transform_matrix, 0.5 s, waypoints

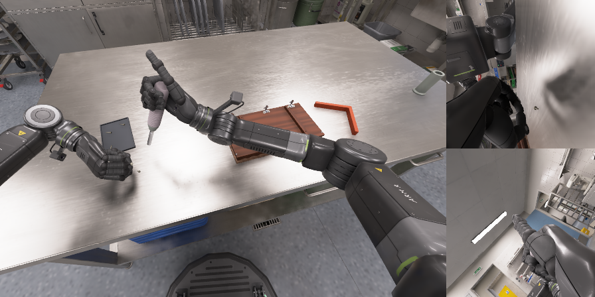R 463 152 261, -50 75 43, 86 39 32, 0, tips 66 95 80, 22 35 68, 5 31 61, -11 28 58, -27 37 70. L 435 227 32, 23 -78 -58, 96 29 -2, 0, tips 18 -38 106, 19 -51 108, 7 -44 71, -10 -41 63, -21 -40 57. Base. Camera 158 -3 489, 58 -5 -82, -6 -100 1
right matrix: -0.073 0.862 -0.502 0.463 -0.527 0.393 0.753 0.152 0.847 0.320 0.426 0.261; gripper: 0.000; thumb: 0.066 0.095 0.080; index: 0.022 0.035 0.068; middle: 0.005 0.031 0.061; ring: -0.011 0.028 0.058; little: -0.027 0.037 0.070
left matrix: -0.189 0.955 0.227 0.435 0.548 0.295 -0.783 0.227 -0.815 -0.024 -0.579 0.032; gripper: 0.000; thumb: 0.018 -0.038 0.106; index: 0.019 -0.051 0.108; middle: 0.007 -0.044 0.071; ring: -0.010 -0.041 0.063; little: -0.021 -0.040 0.057
base: 0.000 0.000 0.000

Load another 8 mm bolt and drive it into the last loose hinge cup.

right matrix: -0.076 0.861 -0.503 0.463 -0.526 0.394 0.754 0.152 0.847 0.322 0.423 0.262; thumb: 0.064 0.096 0.080; index: 0.022 0.038 0.063; middle: 0.005 0.035 0.056; ring: -0.012 0.031 0.053; little: -0.027 0.037 0.067
left matrix: -0.152 0.965 0.214 0.433 0.552 0.262 -0.791 0.226 -0.820 -0.002 -0.573 0.029; thumb: 0.018 -0.039 0.106; index: 0.019 -0.050 0.107; ring: -0.010 -0.041 0.062
